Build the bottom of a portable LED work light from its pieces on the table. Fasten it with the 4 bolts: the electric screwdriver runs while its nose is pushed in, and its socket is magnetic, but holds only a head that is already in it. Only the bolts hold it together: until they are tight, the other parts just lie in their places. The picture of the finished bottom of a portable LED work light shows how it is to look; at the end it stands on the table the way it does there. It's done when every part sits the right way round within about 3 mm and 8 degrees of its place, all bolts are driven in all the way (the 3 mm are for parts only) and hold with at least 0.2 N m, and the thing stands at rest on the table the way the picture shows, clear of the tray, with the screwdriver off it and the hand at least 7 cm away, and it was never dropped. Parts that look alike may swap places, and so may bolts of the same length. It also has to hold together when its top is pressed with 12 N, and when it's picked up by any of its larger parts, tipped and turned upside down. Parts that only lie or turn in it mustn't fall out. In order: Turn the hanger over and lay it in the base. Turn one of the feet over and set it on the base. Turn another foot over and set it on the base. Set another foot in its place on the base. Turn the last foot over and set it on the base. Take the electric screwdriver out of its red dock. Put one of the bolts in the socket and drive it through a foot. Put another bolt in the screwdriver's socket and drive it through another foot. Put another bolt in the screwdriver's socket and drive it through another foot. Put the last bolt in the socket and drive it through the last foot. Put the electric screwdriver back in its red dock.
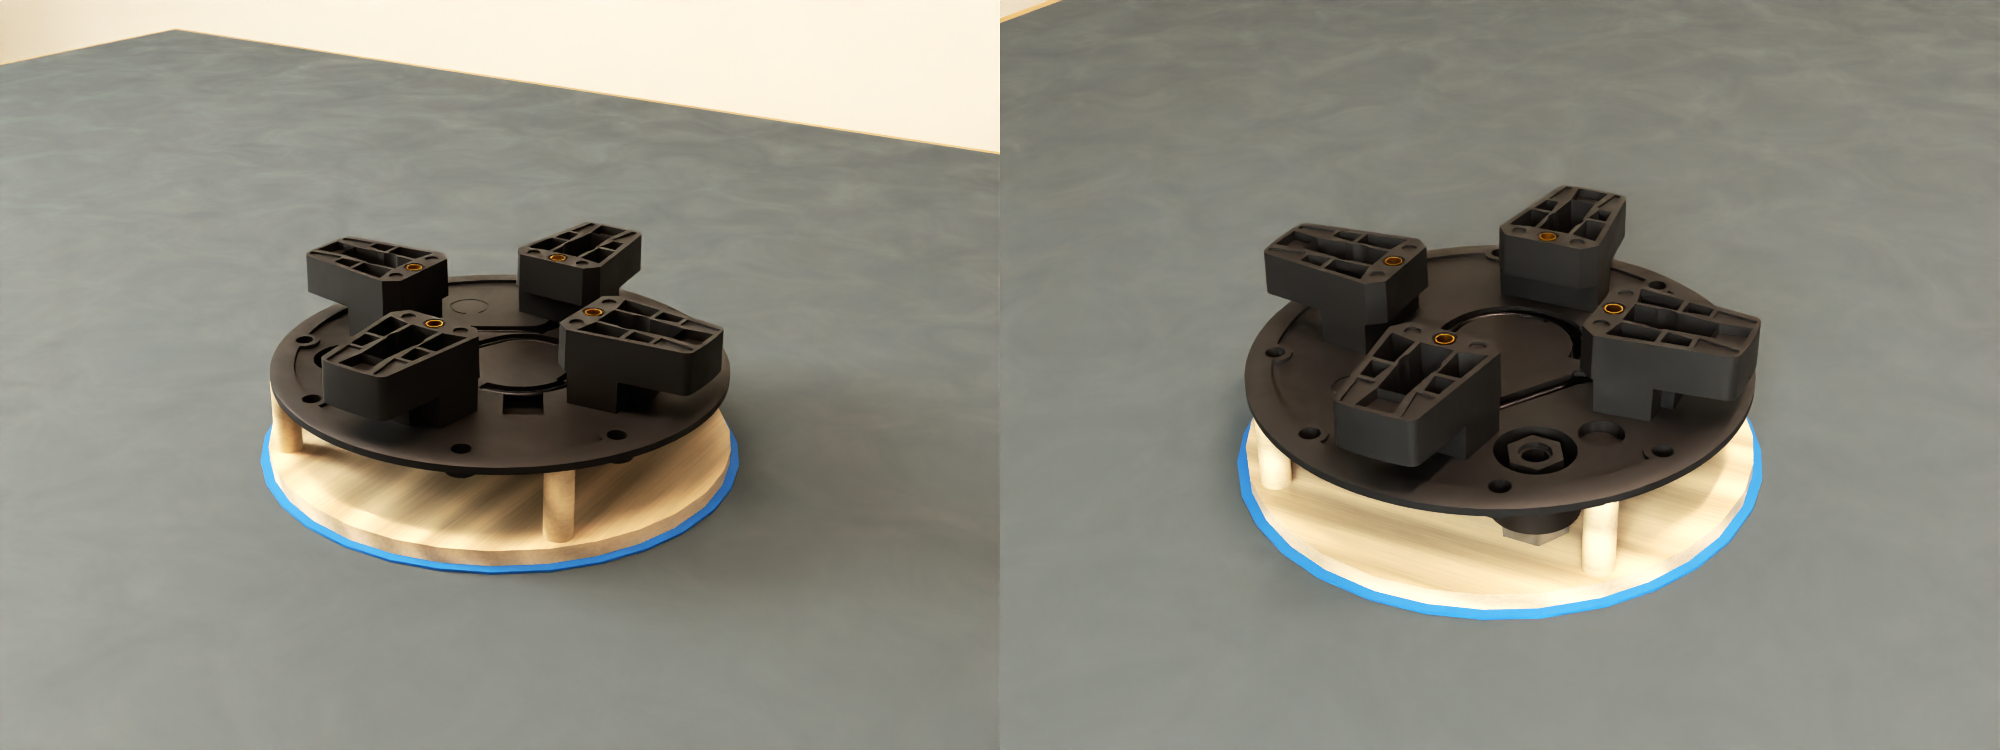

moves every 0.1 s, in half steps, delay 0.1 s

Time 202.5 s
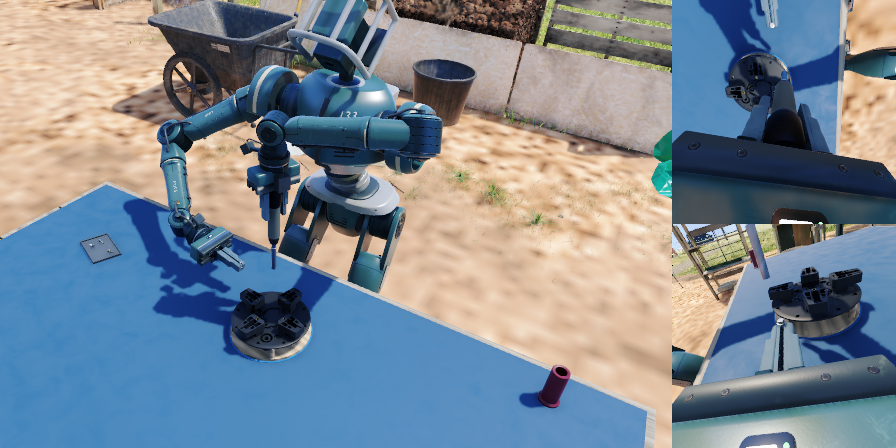C536 R458725514580519444443501418002e398685612 L477677505500600500581500559035e553615489

L425502536
L447506525
L470506513
L488502505
hold
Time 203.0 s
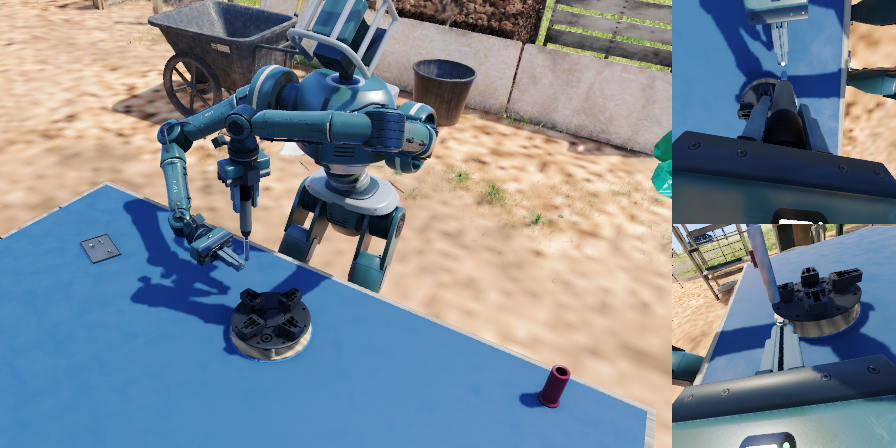C536 R458725514580519444443501418002e398684612 L462678512500600500581500559035e535615495

L500498500
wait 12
L496500502
L489506507
L484512512
L485514510
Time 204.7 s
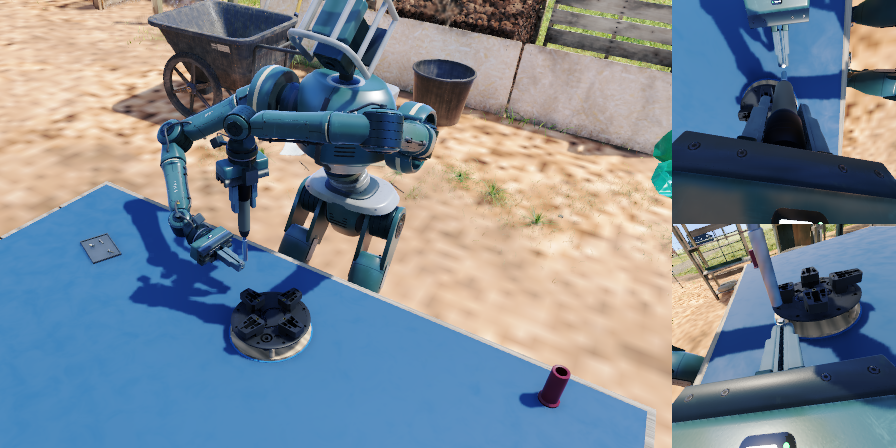C536 R458725514580519444443501418002e398684612 L461679512500600500581500559035e533616496

L490514506
L496510502
R500498500 L499508502
L500508500
L500510500
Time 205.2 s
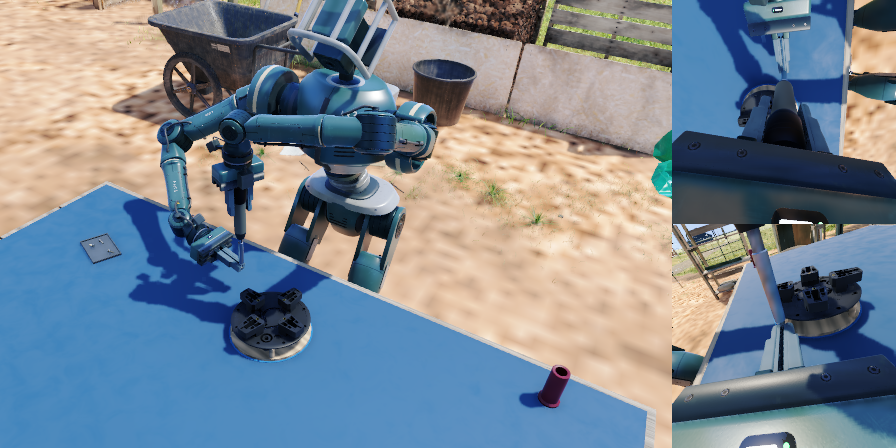C536 R458726514580519444442501418002e398684612 L458682514500600500581500559035e531617496

L500510500
L500510500
R503494499498498499500
R502496501
hold
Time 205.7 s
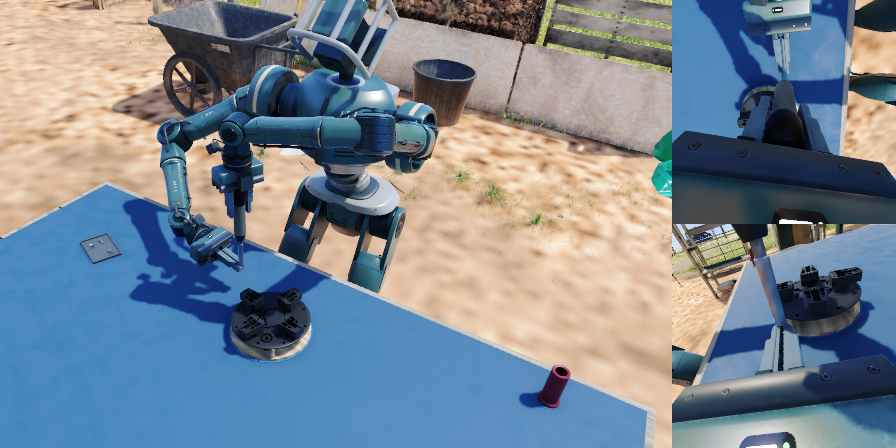C536 R458725514580520444443501418002e398684612 L458683514500600500581500559035e530618496

R500496500
L502500501
L502496501
hold
hold
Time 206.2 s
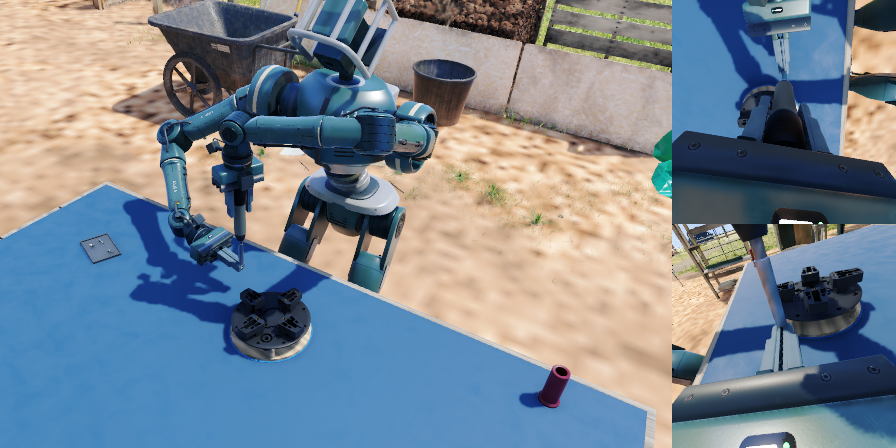C536 R458725514581519444443501418001e398684612 L458683514500600500581500559035e531618496

hold
hold
hold
hold
hold
L500500500
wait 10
R500500500498500499500
R500500500496500495500 L500504500
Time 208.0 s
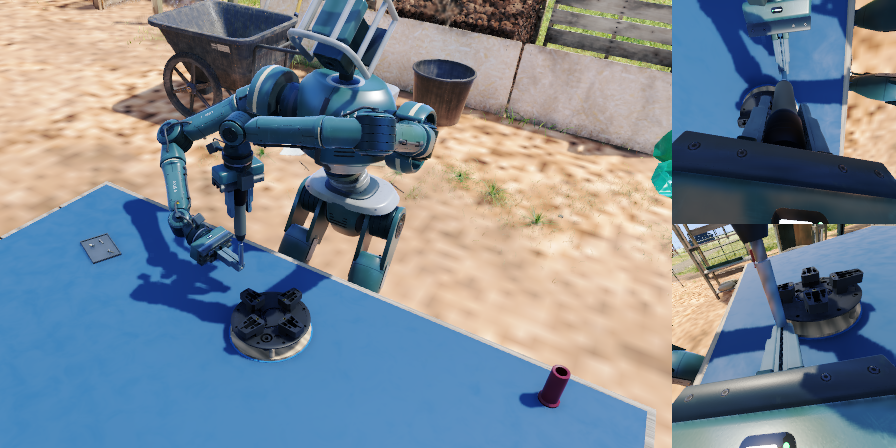C536 R458725514581519444443501418001e398684612 L458683514500600500581500559035e531618496

R500500500495502493500 L500508500
R501498498494500490500 L502506501
R503496499493500489500 L502506501
R500494500492500491500
R502494501493500492500 L502506501
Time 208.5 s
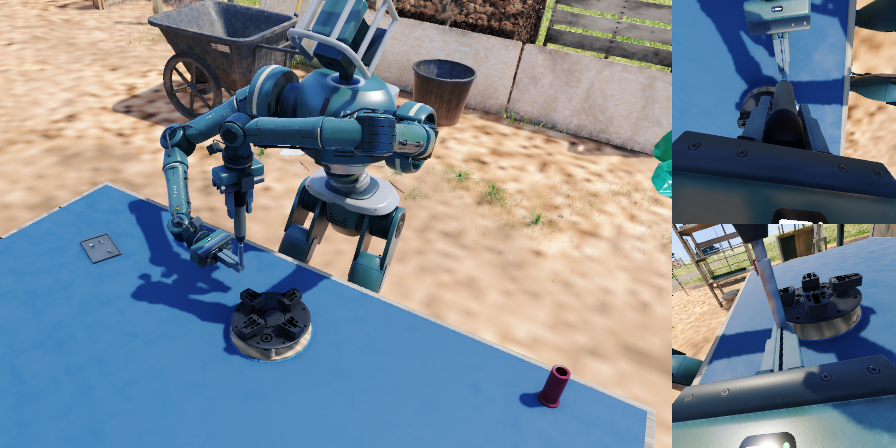C536 R459726514581511443443501418001e400688612 L458684514499600500581501559035e531618496

hold
hold
L502500501
R500496500 L502496501
L502494501
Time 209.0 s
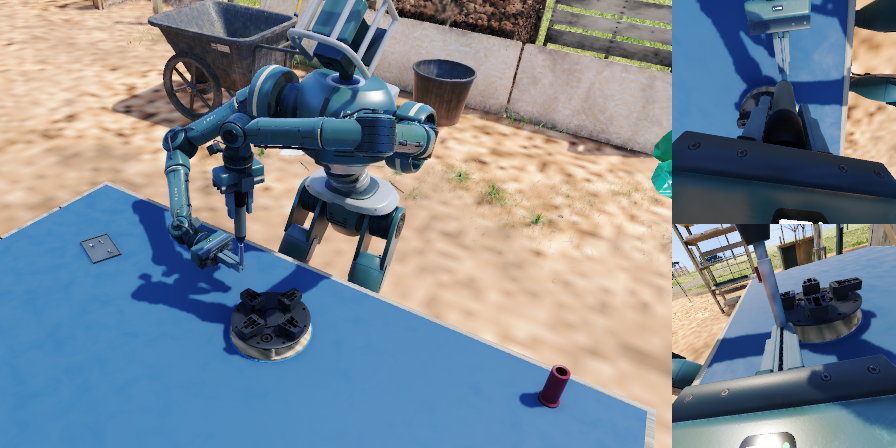C536 R459725514582507443443501418002e401690613 L458684514499600500581500559035e531618496

hold
hold
L500498500
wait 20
L502498501499500497500
hold
hold
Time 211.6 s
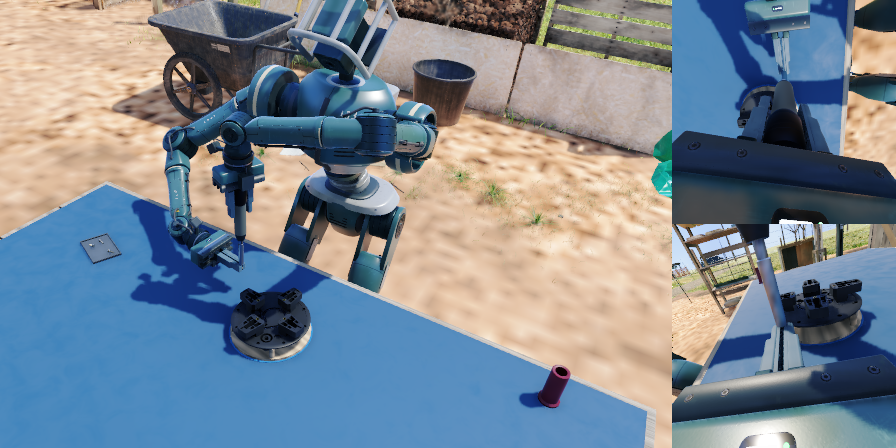C536 R459725514582507443443501418002e401690613 L458683514499600500581500559035e531618496

hold
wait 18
R500500500500500500514
R500500500500500500510
hold
hold
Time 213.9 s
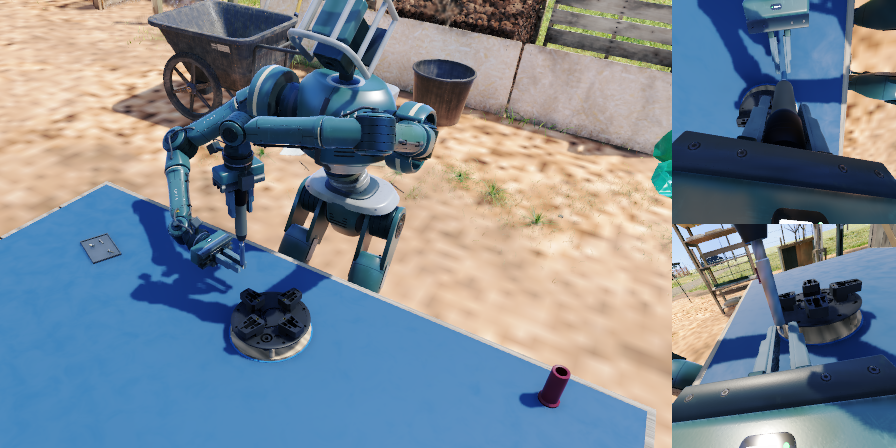C536 R459725514582507443443501418012e401690613 L459683514501600500581500559035e531618496

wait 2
R496500502
R484500512 L500498500502500501500
R468502521503500499500 L501496498
R451502530518502496500 L509490492
R440502533536504493500 L521480480e525484493
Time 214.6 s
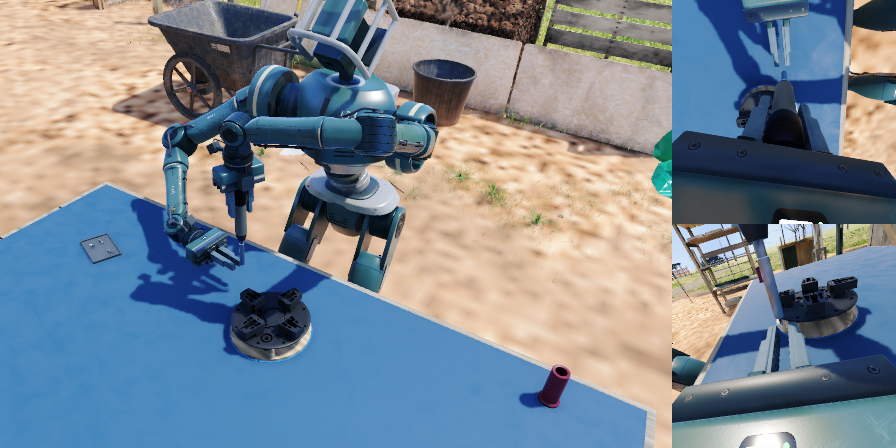C536 R454725517582508443443503418012e400689615 L459683514500600501581499559035e531618496

R441502527548506493500 L531460462
R448502519553508491500 L539444447
R449502517554510489500 L547450437
R447502521553514491500 L552468428
R447504521553516491500 L555492423
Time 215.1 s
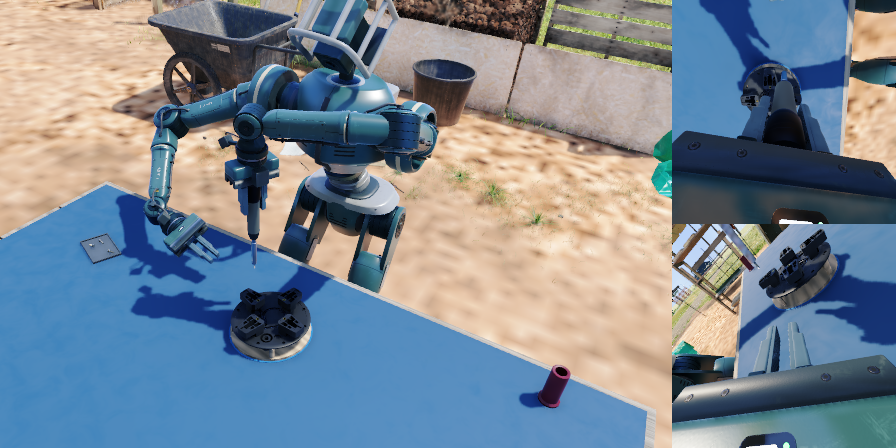C536 R438726523579527445439544434012e395676620 L469672500500600501581500559035e542614492

R450504520553518491500 L556510421
R449504517552520493500 L555520423e556516483
R447502516552522493500 L555522423
R445502520551524492500e493464505 L557522424
R447502521550526494500 L554524429
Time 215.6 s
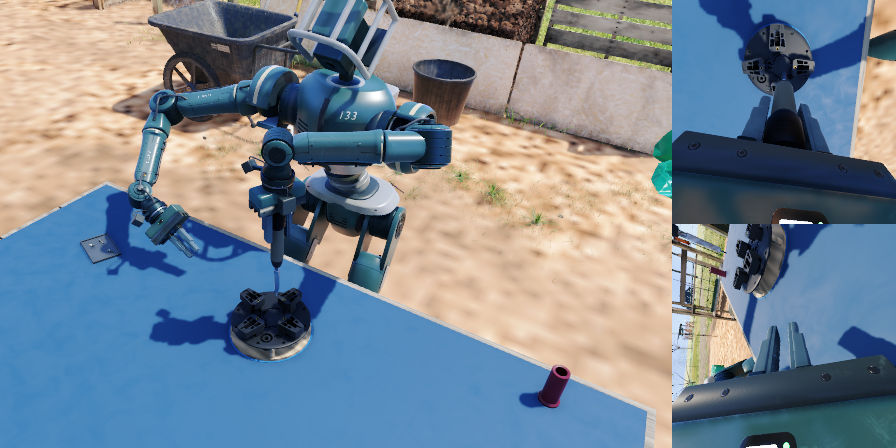C536 R424727528572548449435572476012e392666622 L485676479500600501581500559035e558618487

R449502522549528495500 L540528449
R447504521549530495500 L523534472
R445504520546534496500 L510536487
R447502521545534498500 L503532495
R450500520545536498500 L500516500499500502500
